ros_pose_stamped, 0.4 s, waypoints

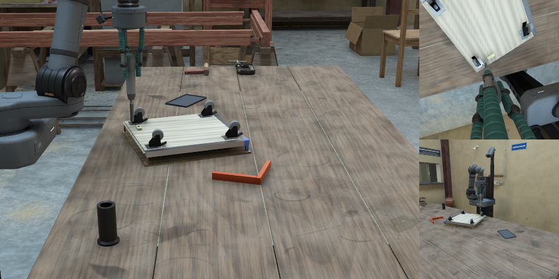R 352 333 214, -2 -3 -100, 49 -87 2, 33. Base. Camera 623 -1547 649, -1 94 -33, 100 1 -1
pose: {position: {x: 0.3518, y: 0.3326, z: 0.2143}, orientation: {x: 0.967, y: 0.255, z: -0.011, w: 0.012}}
gripper: {position: 0.0335}
base: {forward: 0.0000, left: 0.0000, turn_left: 0.000}

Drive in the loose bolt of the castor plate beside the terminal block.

pose: {position: {x: 0.3473, y: 0.3423, z: 0.2131}, orientation: {x: 0.966, y: 0.259, z: -0.012, w: 0.012}}
gripper: {position: 0.0192}
base: {forward: 0.0000, left: -0.0001, turn_left: 0.000}
